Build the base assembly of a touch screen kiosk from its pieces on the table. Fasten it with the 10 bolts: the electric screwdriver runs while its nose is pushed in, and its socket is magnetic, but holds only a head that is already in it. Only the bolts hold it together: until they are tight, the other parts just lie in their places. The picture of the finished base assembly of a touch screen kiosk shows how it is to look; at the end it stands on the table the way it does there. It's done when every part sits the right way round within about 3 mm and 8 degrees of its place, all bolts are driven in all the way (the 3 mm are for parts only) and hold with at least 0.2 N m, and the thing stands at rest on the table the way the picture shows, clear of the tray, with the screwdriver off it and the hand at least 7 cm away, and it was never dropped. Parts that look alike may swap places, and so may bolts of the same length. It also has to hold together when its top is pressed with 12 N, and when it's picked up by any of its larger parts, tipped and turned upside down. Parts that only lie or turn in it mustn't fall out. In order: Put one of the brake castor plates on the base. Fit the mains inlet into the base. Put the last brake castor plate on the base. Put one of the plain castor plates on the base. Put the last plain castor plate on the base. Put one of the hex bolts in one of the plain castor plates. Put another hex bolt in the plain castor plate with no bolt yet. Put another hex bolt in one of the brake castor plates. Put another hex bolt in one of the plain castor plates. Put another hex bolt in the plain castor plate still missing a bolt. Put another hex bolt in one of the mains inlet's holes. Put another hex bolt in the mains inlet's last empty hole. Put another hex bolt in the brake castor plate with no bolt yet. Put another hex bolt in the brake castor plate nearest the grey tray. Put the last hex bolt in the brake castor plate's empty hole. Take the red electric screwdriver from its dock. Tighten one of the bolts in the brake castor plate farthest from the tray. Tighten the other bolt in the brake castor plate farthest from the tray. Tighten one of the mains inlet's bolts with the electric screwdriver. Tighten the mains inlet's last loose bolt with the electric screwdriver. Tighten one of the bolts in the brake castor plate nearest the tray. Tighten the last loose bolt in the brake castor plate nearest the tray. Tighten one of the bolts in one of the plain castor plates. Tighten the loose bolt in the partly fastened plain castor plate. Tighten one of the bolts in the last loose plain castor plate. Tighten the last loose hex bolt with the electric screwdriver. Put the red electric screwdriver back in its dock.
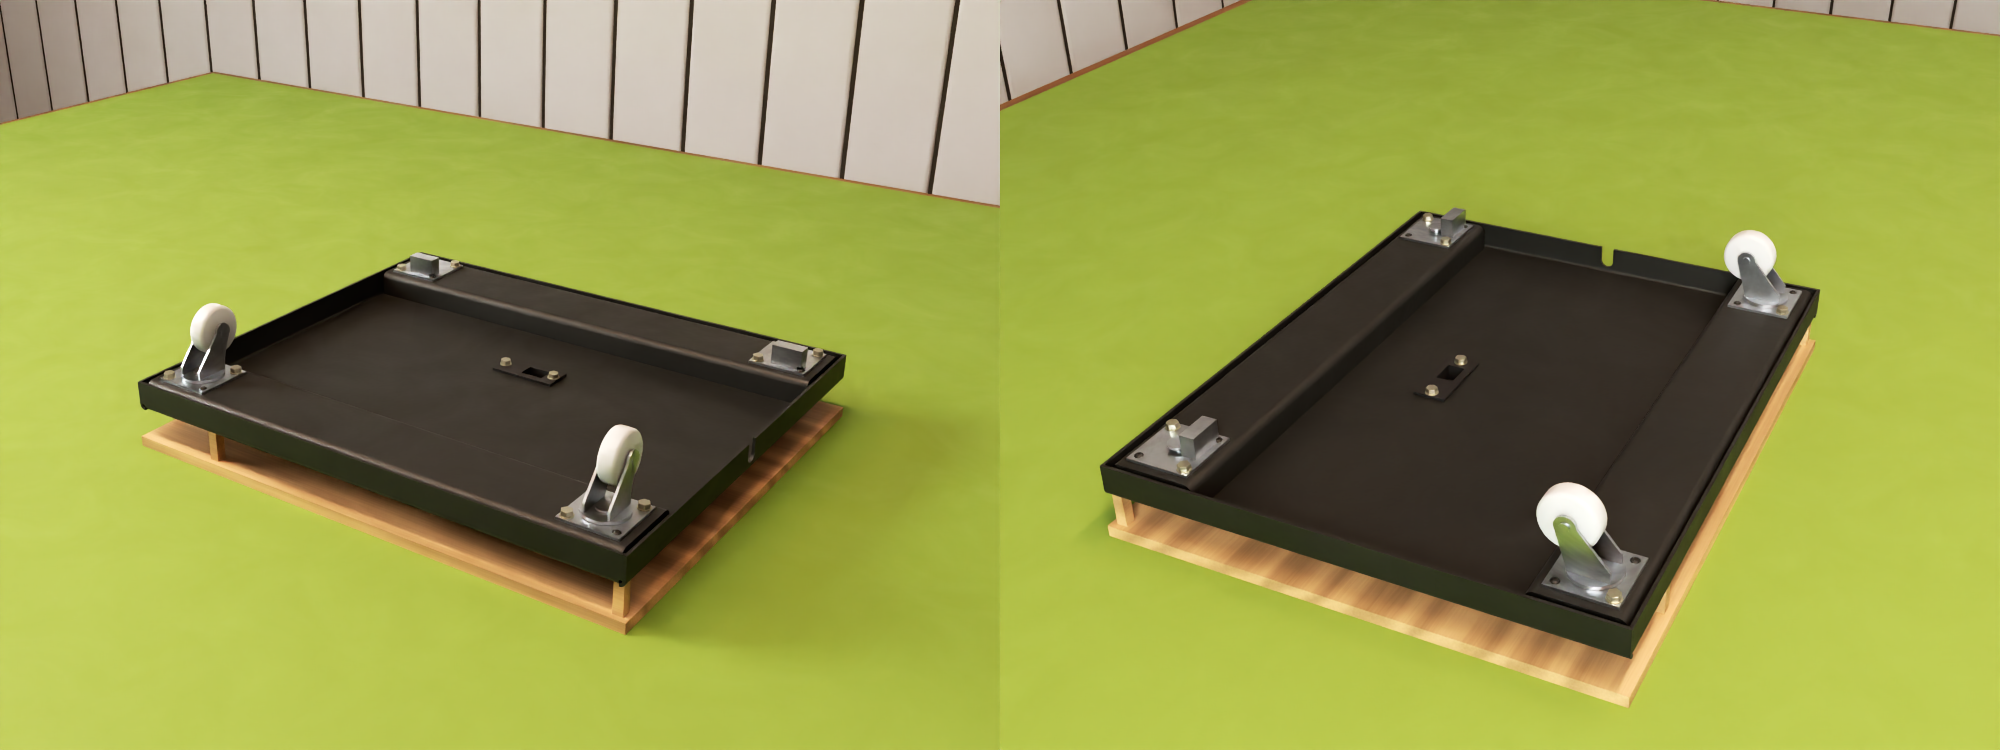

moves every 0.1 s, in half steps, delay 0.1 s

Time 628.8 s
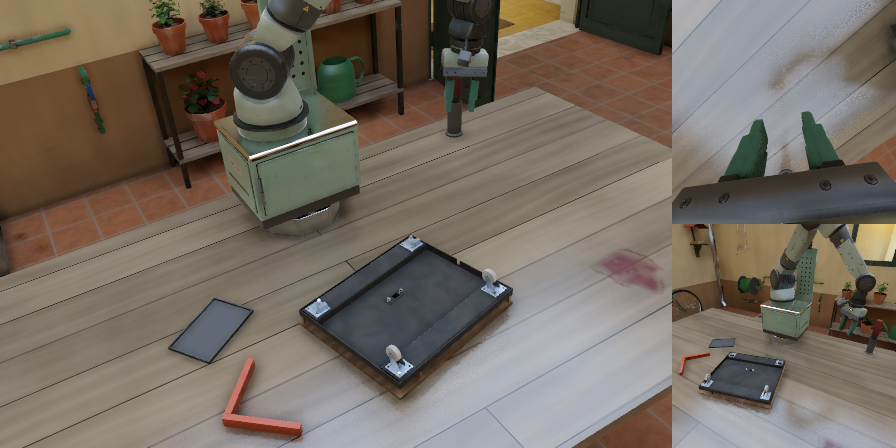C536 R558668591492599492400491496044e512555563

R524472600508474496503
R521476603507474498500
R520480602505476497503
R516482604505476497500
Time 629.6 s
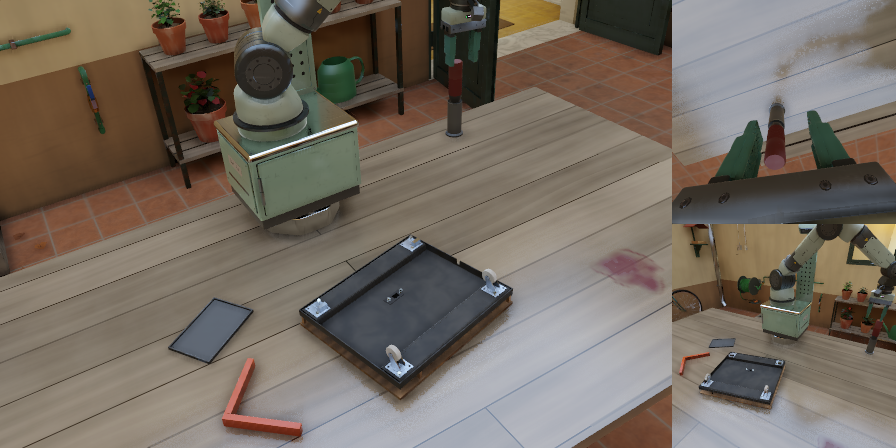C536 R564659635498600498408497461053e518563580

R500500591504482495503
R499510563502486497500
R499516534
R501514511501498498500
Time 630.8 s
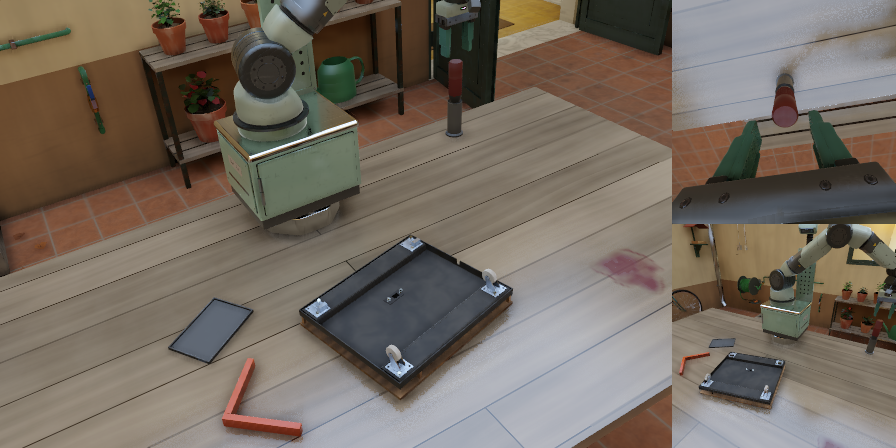C536 R564662649500600500413500452056e520568589

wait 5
R500510500
R498520499
R498536499
R498548499
R498552499
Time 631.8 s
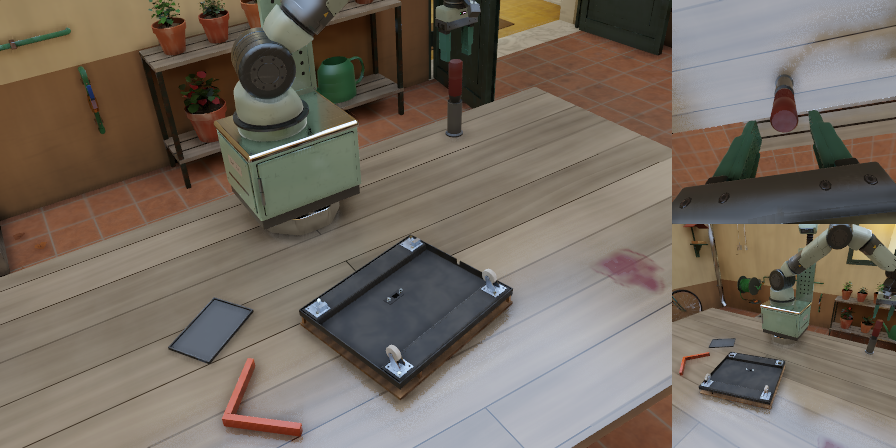C536 R563667649500600500413500452056e522571590

R498552499
R501550498
R501548498
R500538500
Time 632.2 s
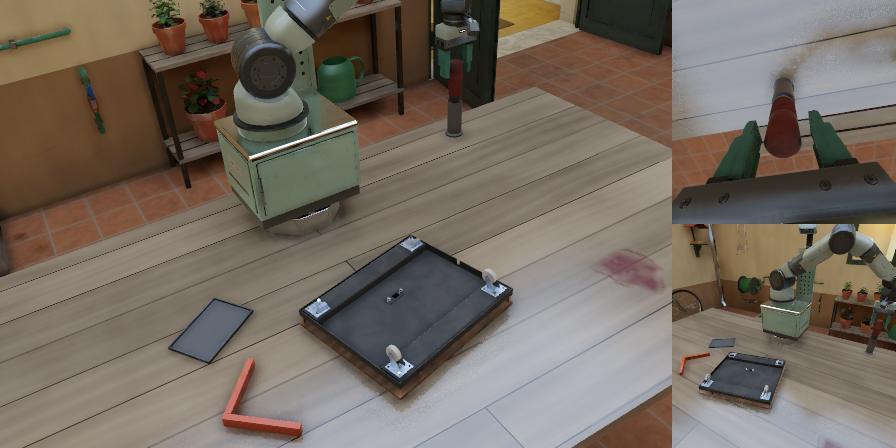C536 R563678648500600500413500452056e525576592

R500530500
R500518500
hold
hold
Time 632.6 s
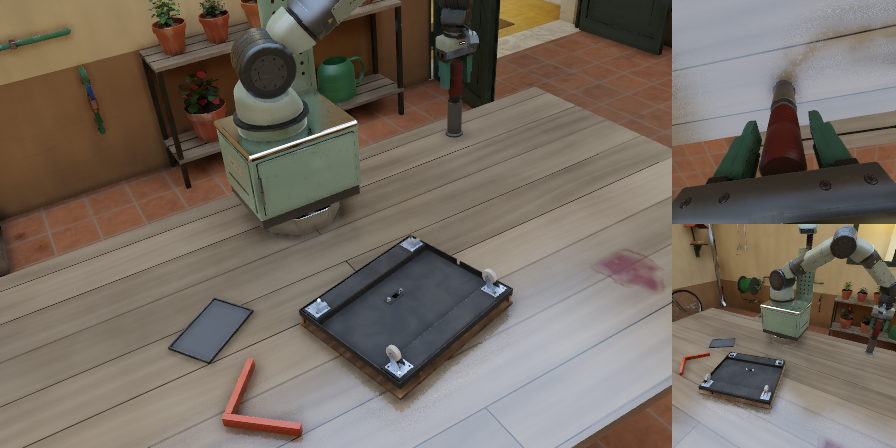C536 R563683648500600500413500452056e526578592

hold
hold
R500500500500500500460
R500500500500500500460
R500500500500500500460
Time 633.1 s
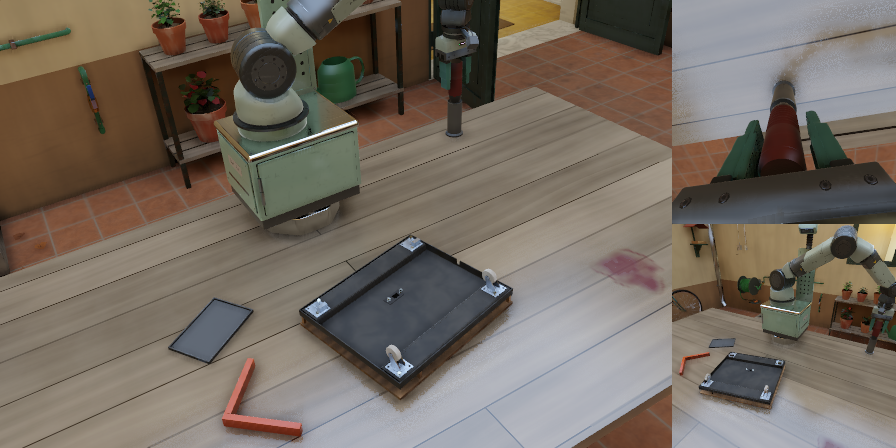C536 R563683648500600500413500452043e526578592

R500500500500500500464
hold
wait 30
R499492502
R499478502
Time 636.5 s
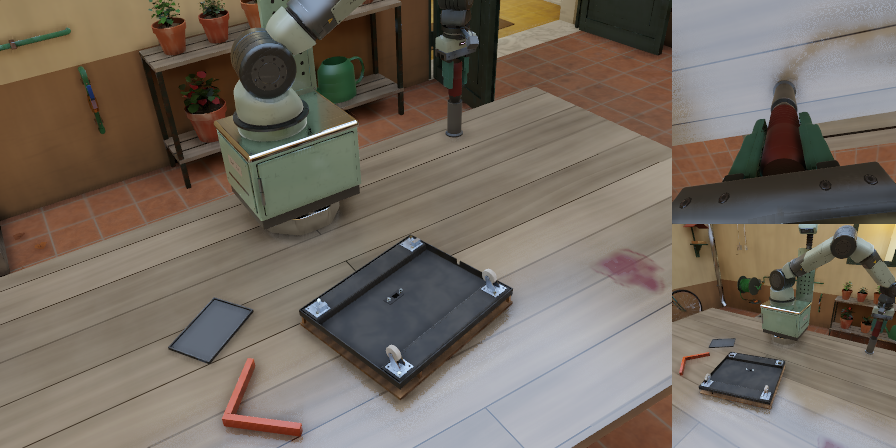C536 R563683648501600500413501452035e526578592

R499452502
R501426498
R502414497
R501412498
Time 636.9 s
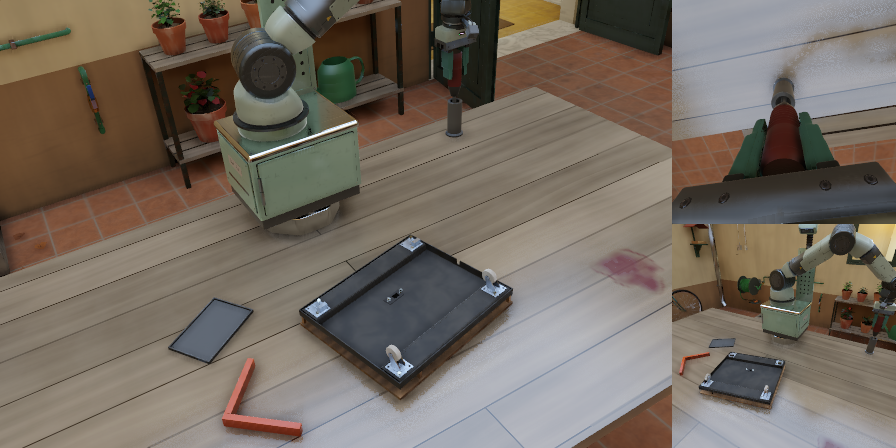C536 R563672648501600500413500452035e522571590

R502410497
R502408494500504500500
R503424470500518500500
R504444440500538500500
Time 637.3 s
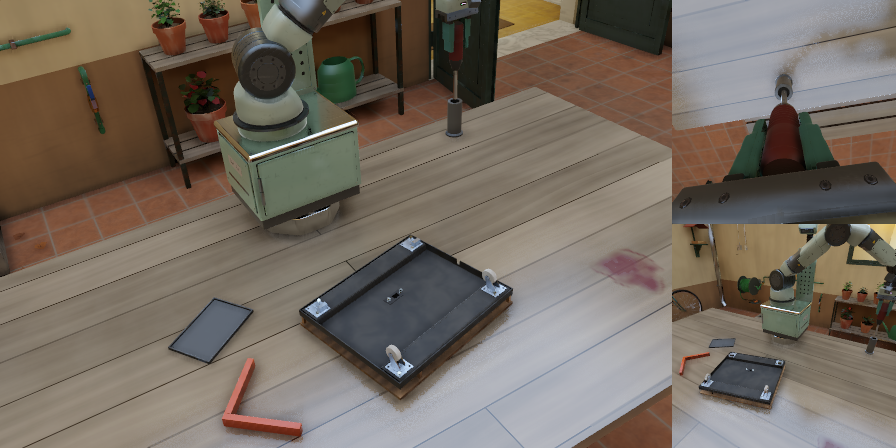C536 R564654647501600500411500454035e517563585

R505470412500554500500
R505484402500562500500
R504492401499562502500
R500492406499562502500
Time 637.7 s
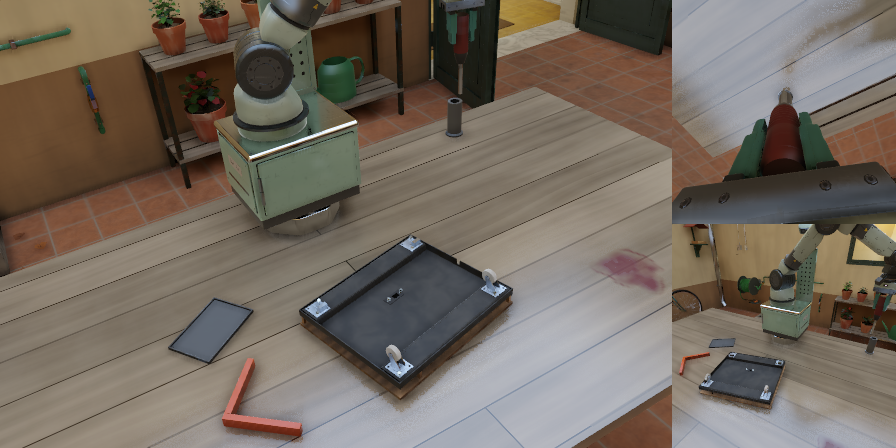C536 R564648629501600500400501492035e510554576

R496492411500562500500
R493494411500562500500
R492498413500562500500
R492498413500564500500
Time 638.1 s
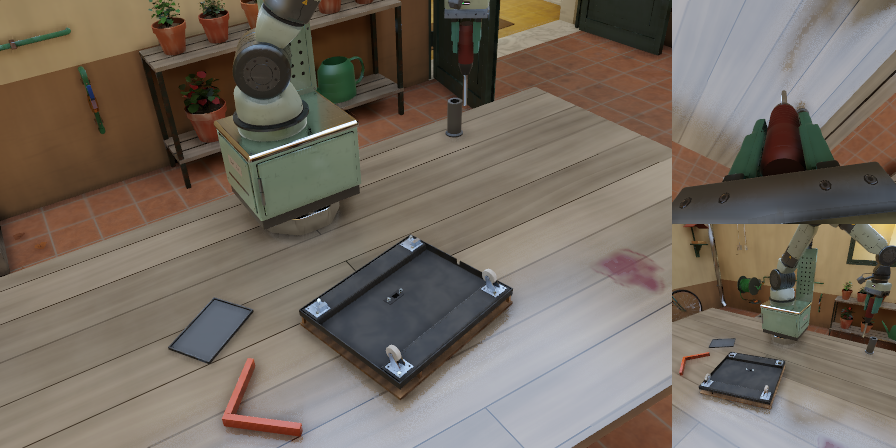C536 R563647609500600500407500537035e503548569

R490498419499562502500
R486500421499562502500
R483502418500564500500
R482504422500562500500
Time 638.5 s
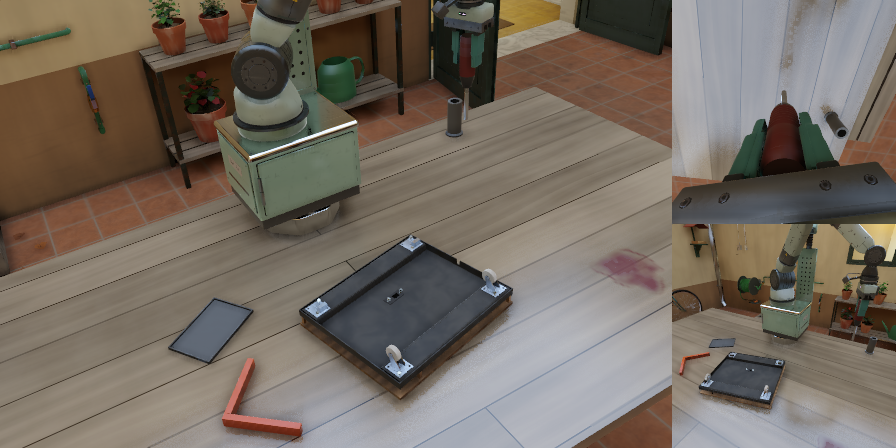C536 R560648592500600500434500575035e496544565

R481504424499562502500
R479502426500562500500
R477502429500562500500
R475504432500562500500
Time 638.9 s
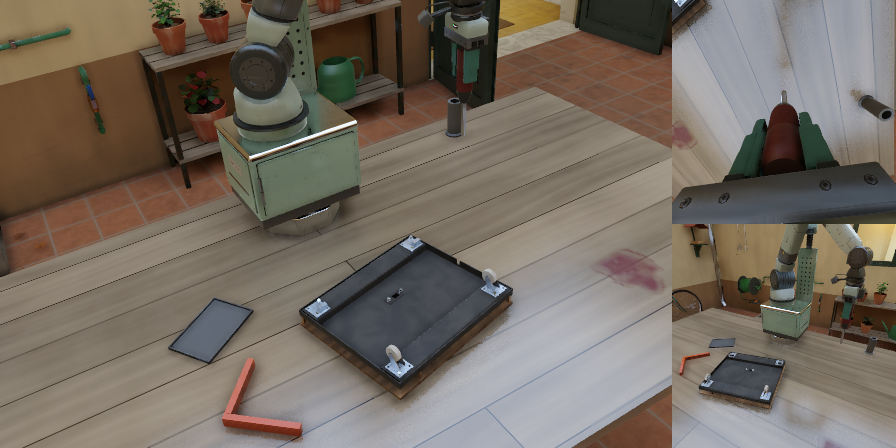C536 R557649578500600500469500595035e492542562

R472506435499562502500
R471508437499562502500
R469506435498562499500
R470504438498562499500
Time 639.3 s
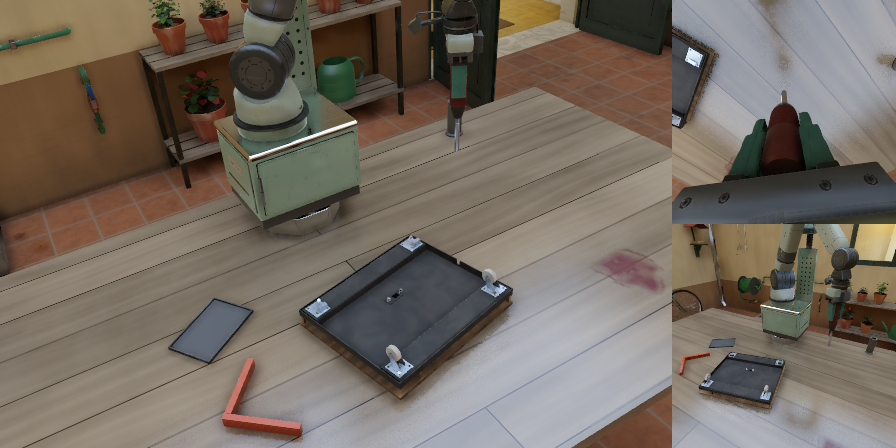C536 R550650562500600500520500598035e487539560

R468504440500564500500
R470506444500562500500
R469508445500564500500
R467508449500562500500
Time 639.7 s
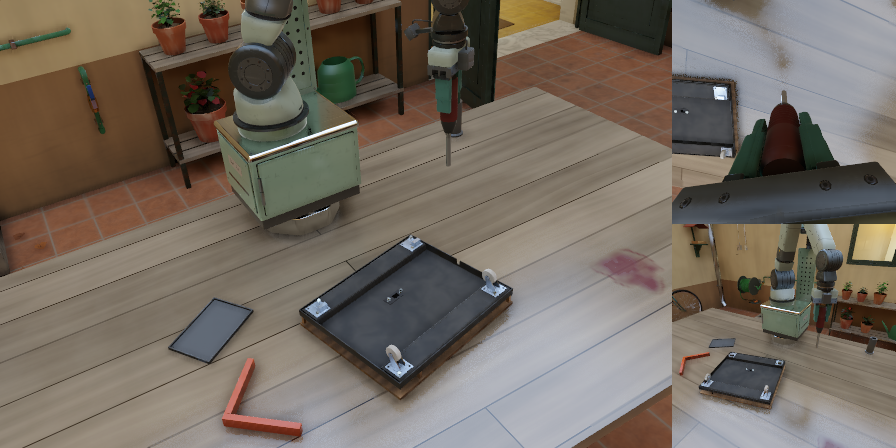C536 R544652550501600500562500579035e483538558

R465510450500562500500
R465512450500562500500
R467512451499562502500
R469512453499562502500
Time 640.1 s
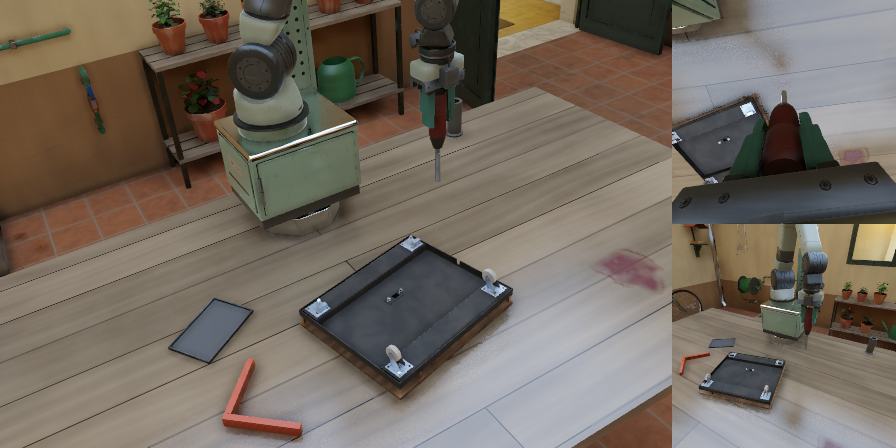C536 R536655539501600500590499543035e481538556

R469514453500564500500
R469514453500564500500e504502495
R466516453500564500500
R466516456500560500500
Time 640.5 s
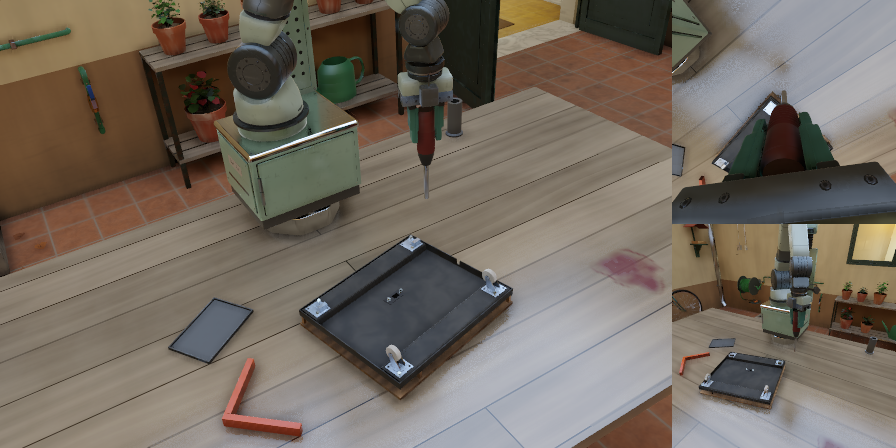C536 R529658529500600500600500497035e482538554

R463520456500560500500
R466524459500560500500
R473528469499546502500
R488528483499526502500
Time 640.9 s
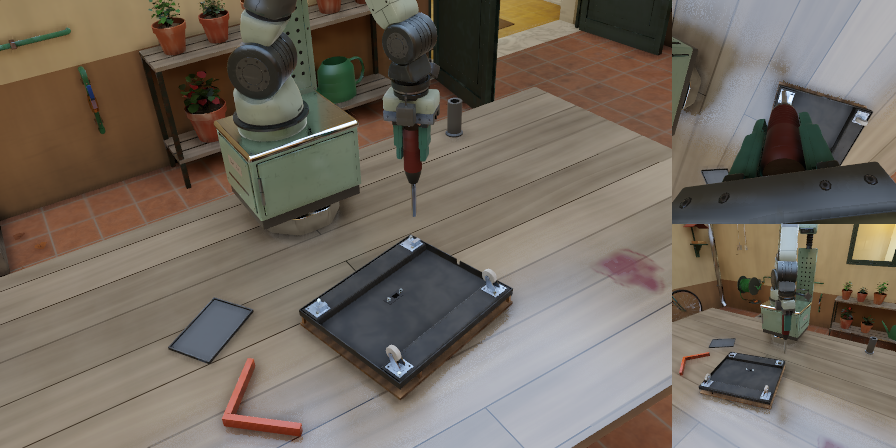C536 R522663520500600500589500455035e485539551

R497518495
R498508499500502500500
hold
hold
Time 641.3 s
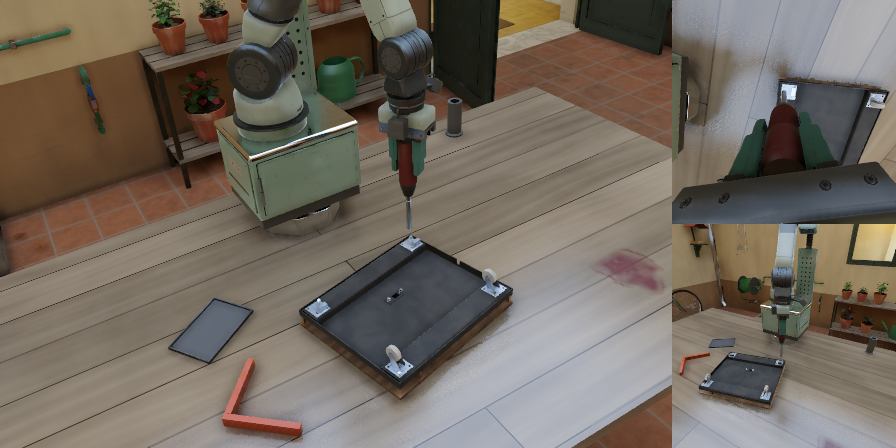C536 R521667519500600500586500449035e487541550

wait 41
R502502501
R503510502
R505518504
R503520505
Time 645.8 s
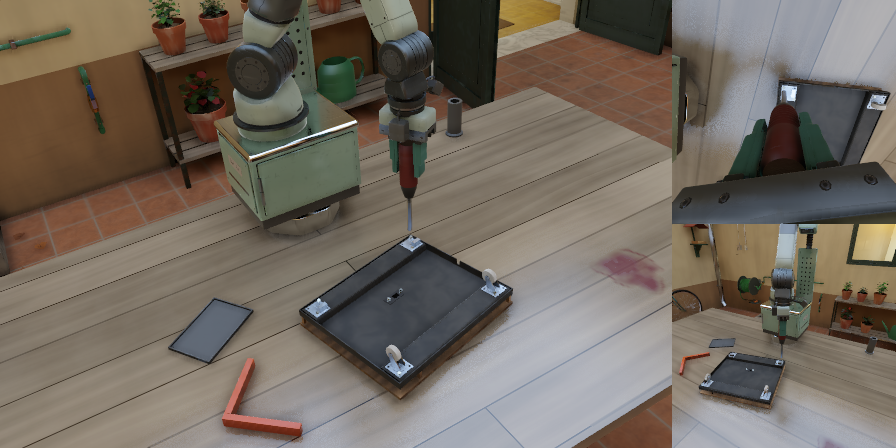C536 R522669519500600499586500449035e489542549

R503518505
R502512504
R500506500
hold
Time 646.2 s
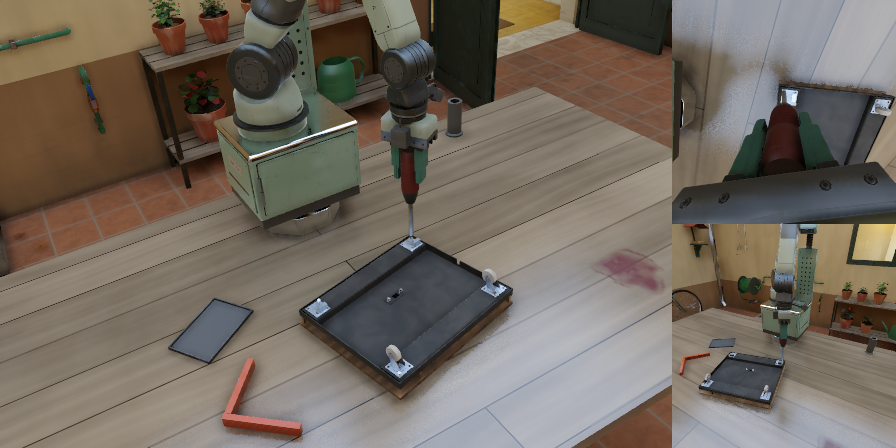C536 R522672520500600500586500449035e492543548

hold
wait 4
R500502500
R499508502
R499510502
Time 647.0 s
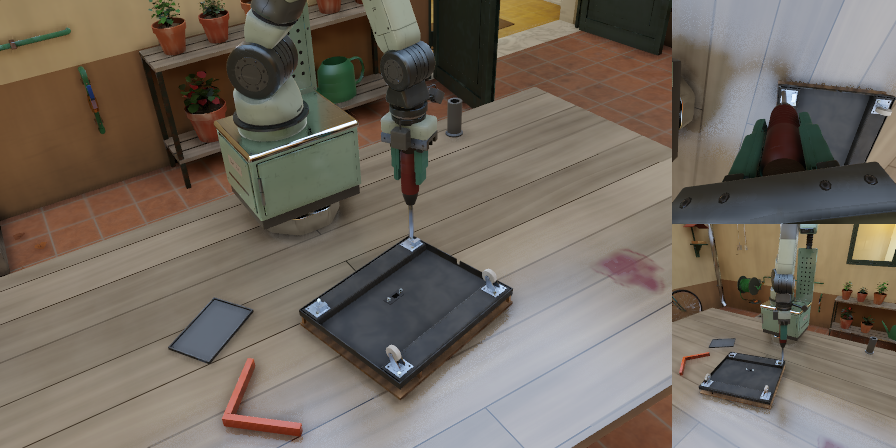C536 R522673520500600500586500449035e493543548

R500508500
hold
R500506500
R500506500
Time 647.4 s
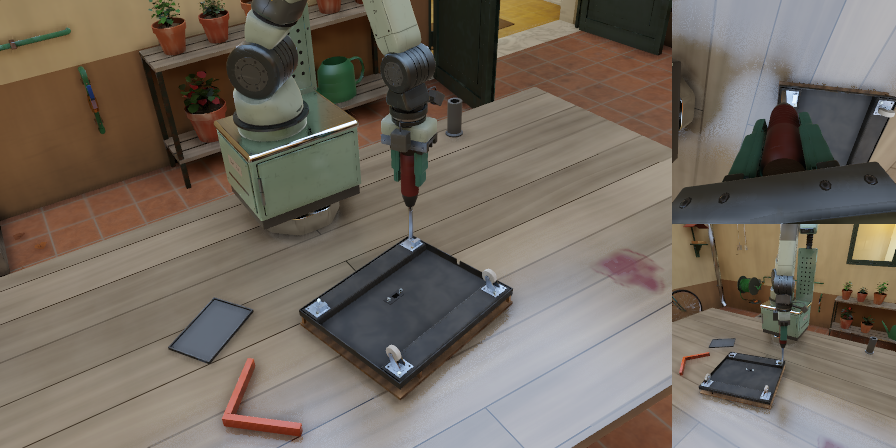C536 R522674520500600500586500449035e493544547

hold
R500506500
hold
hold
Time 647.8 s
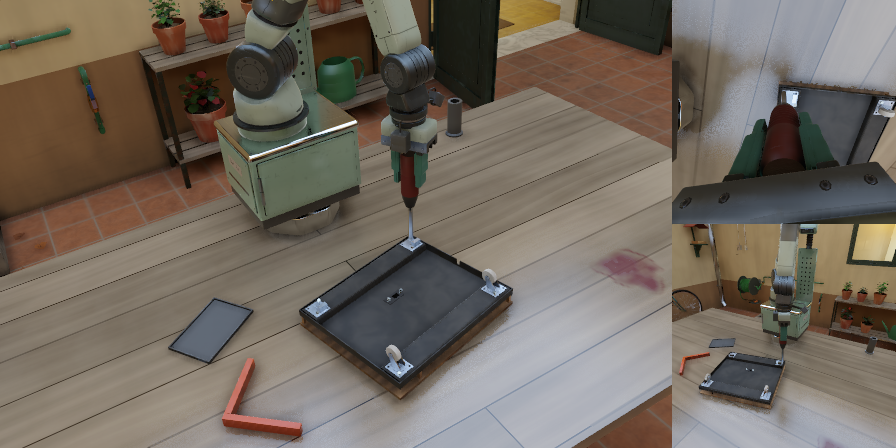C536 R522674520500600500586500449035e494544547

R500506500
hold
hold
R500506500
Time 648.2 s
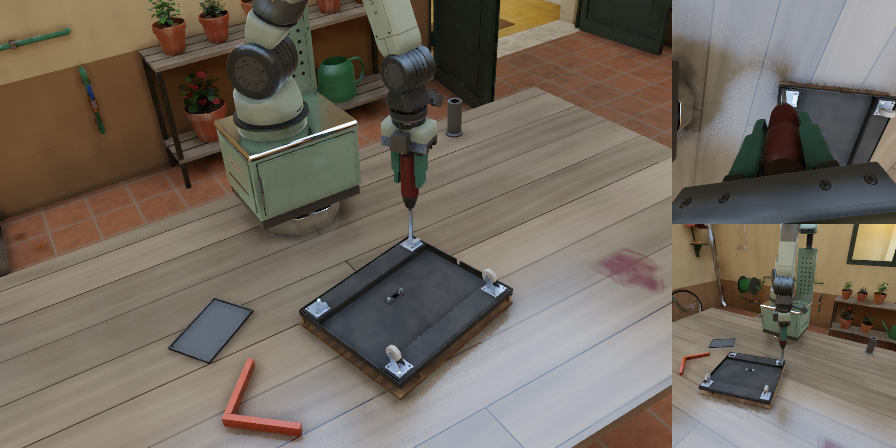C536 R522674520500600500586500449035e494544547

hold
R500506500
hold
R500506500
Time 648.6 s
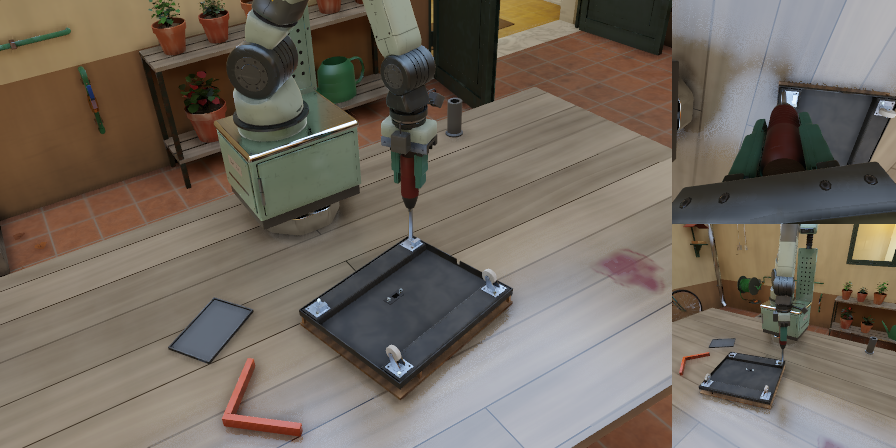C536 R522675520500600500586500449035e494544547

R500508500
hold
hold
hold
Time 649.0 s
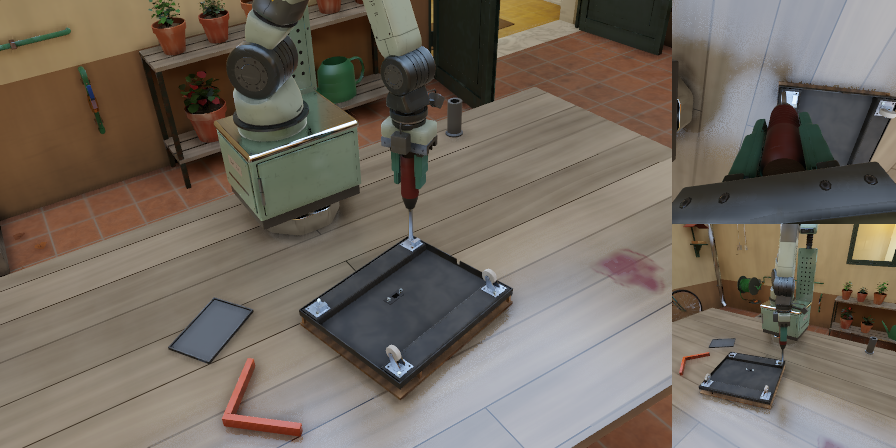C536 R522675520499600500586500449035e494544547

hold
hold
R500506500
R500508500
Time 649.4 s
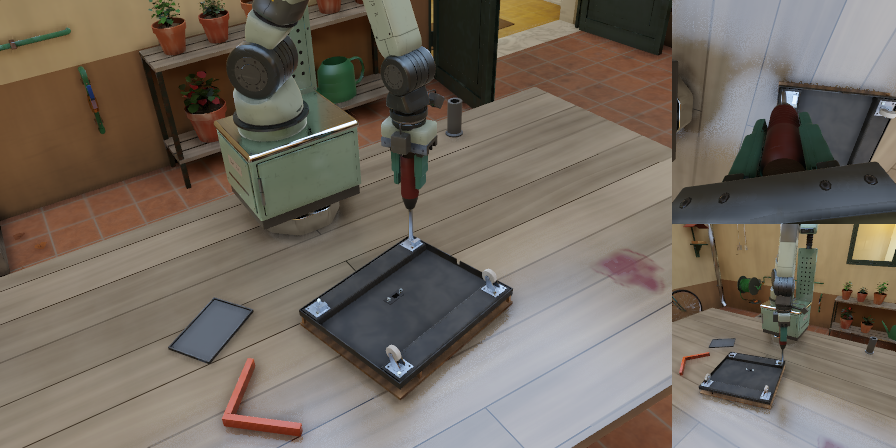C536 R522675520499600500586500449035e494544547

hold
hold
hold
hold
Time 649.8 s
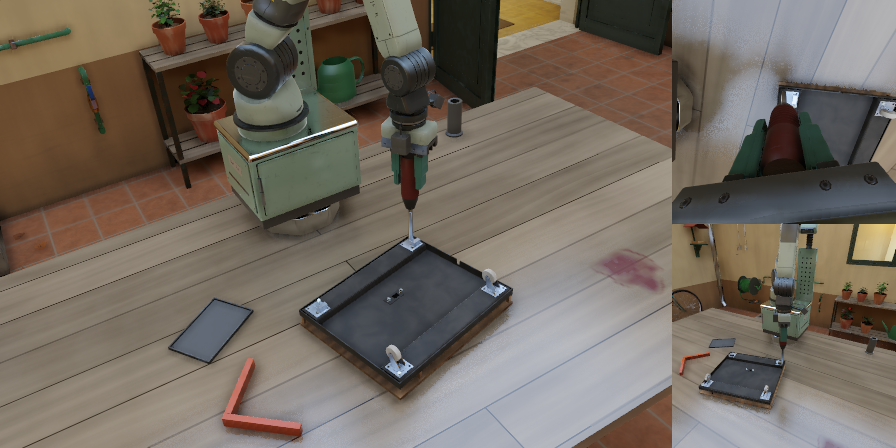C536 R522675520499600500586500449035e494545547

hold
hold
R500506500
hold
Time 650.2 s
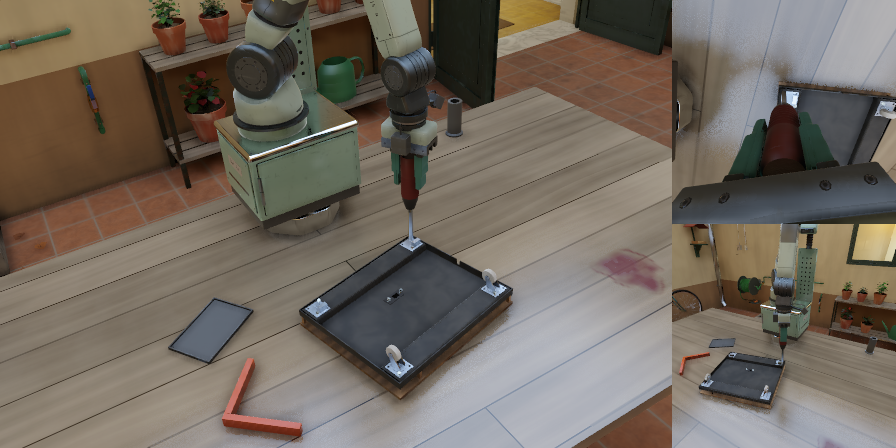C536 R522675520499600500586500449035e495545547

hold
R500506500
hold
hold
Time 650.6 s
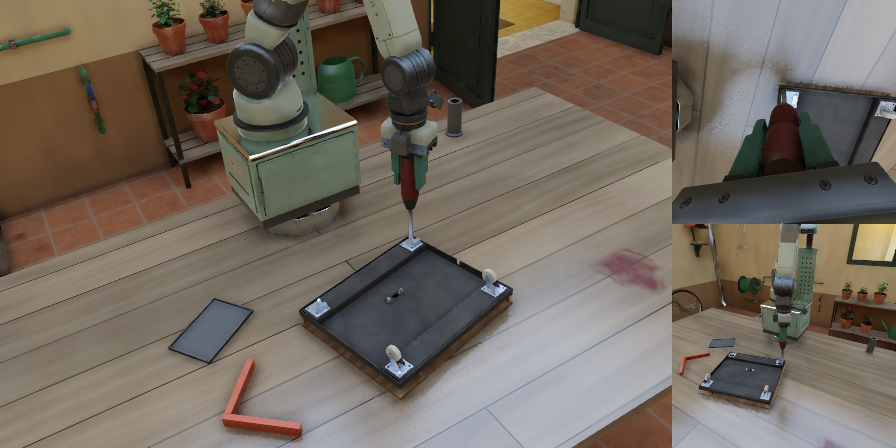C536 R522675520499600500586500449035e495545547

hold
hold
hold
hold
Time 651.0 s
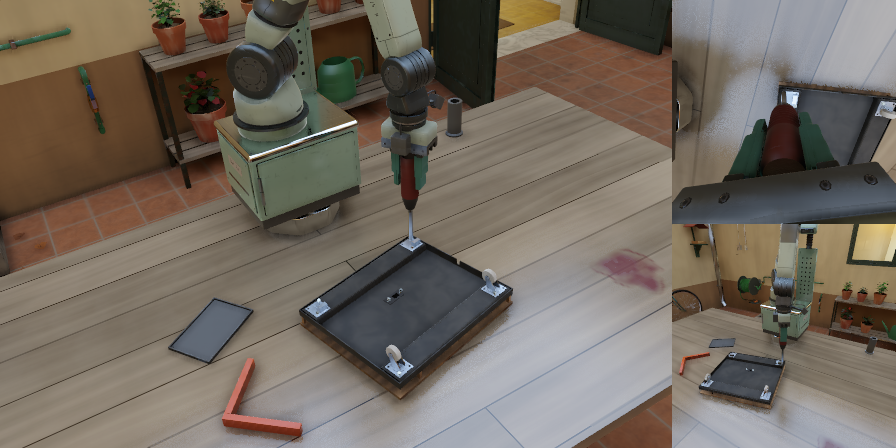C536 R522675520499600500586500449035e495545547

hold
hold
hold
hold
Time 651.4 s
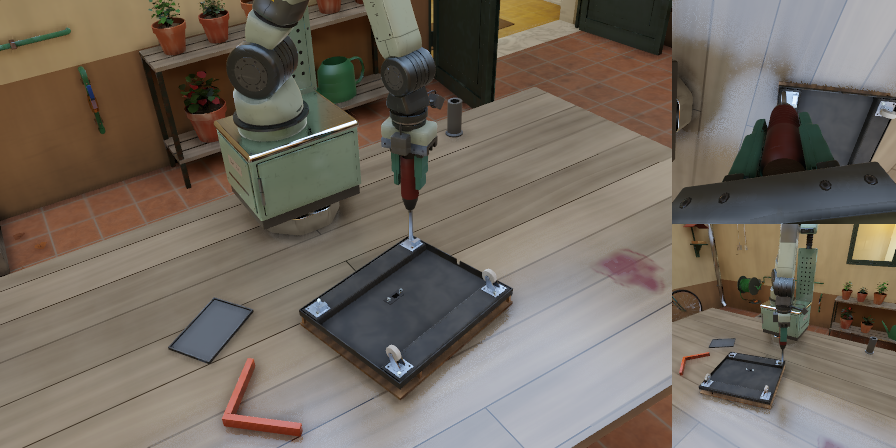C536 R522675520499600500586500449035e495545547

hold
hold
hold
hold
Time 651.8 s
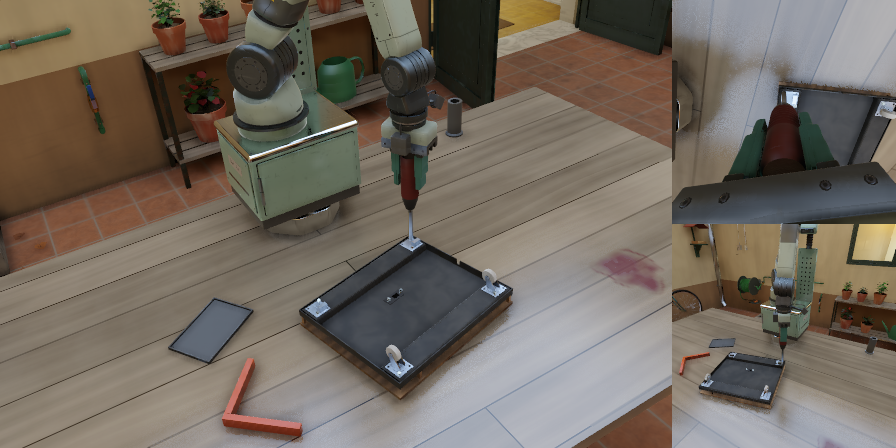C536 R522675520499600500586500449035e495545547

hold
hold
hold
hold
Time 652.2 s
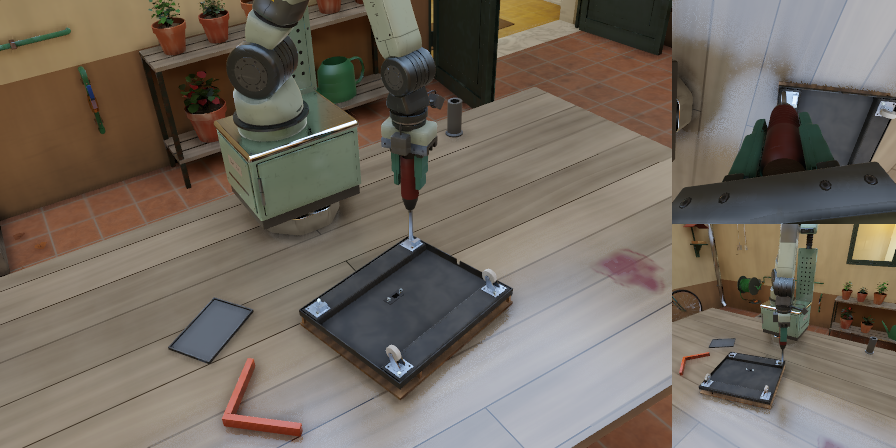C536 R522675520499600500586500449035e495545547

hold
hold
hold
hold
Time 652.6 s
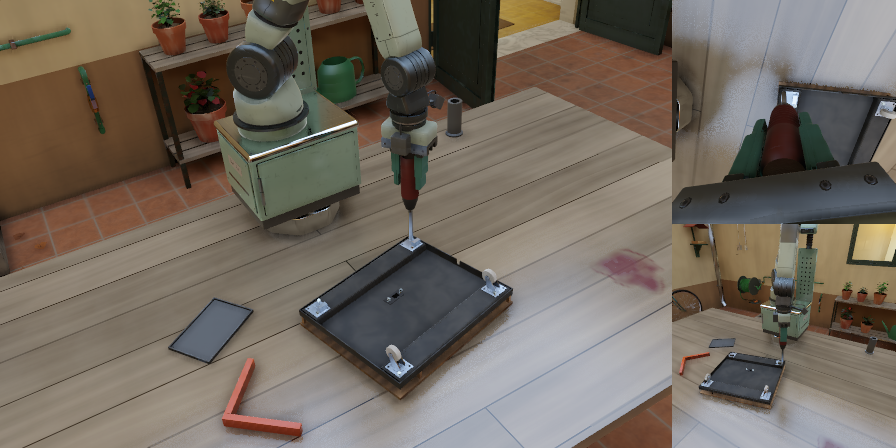C536 R522675520499600500586500449035e495545547

hold
hold
hold
hold
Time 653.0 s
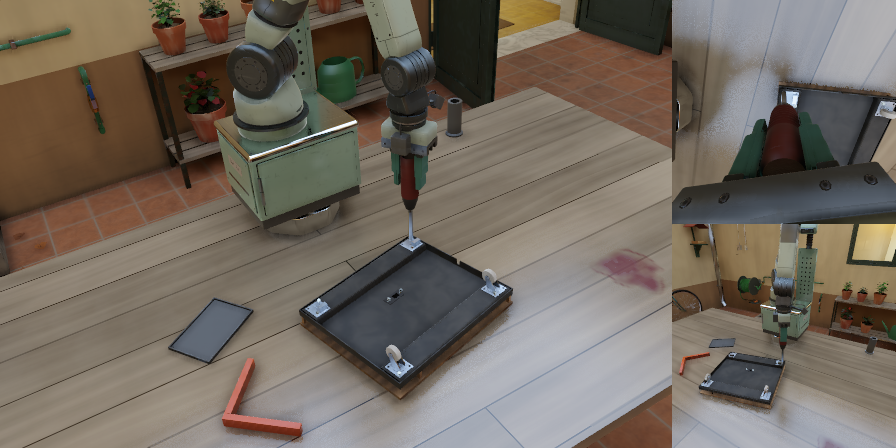C536 R522675520499600500586500449035e495545547

hold
hold
hold
hold
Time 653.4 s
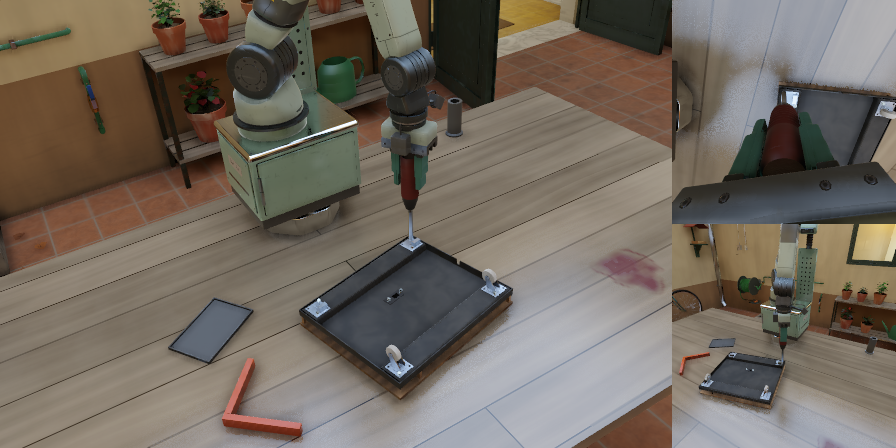C536 R522675520499600500586500449035e495545547

hold
hold
hold
hold
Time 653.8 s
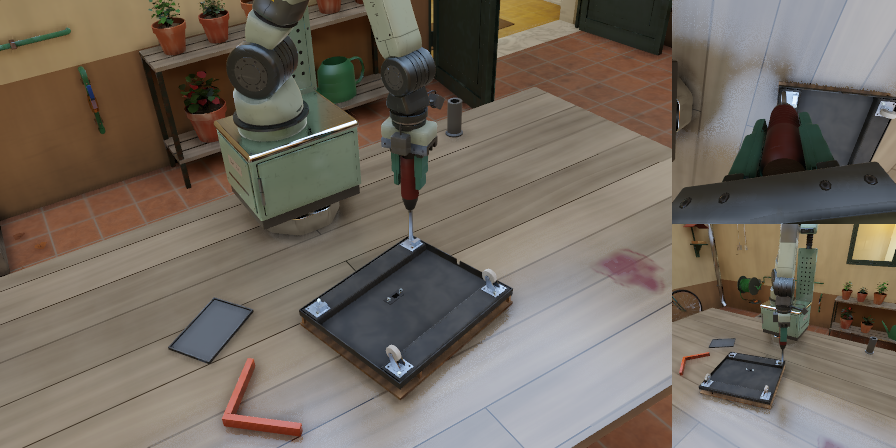C536 R522675520499600500586500449035e495545547

hold
hold
hold
hold
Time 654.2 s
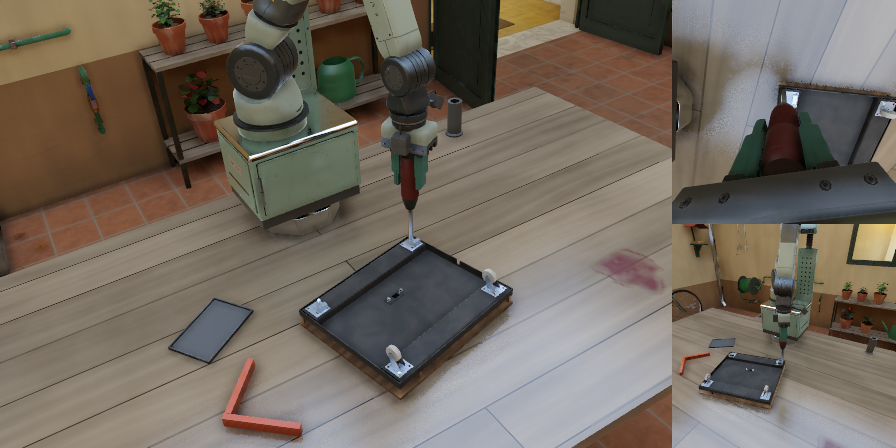C536 R522675520499600500586500449035e495545547

hold
hold
hold
hold
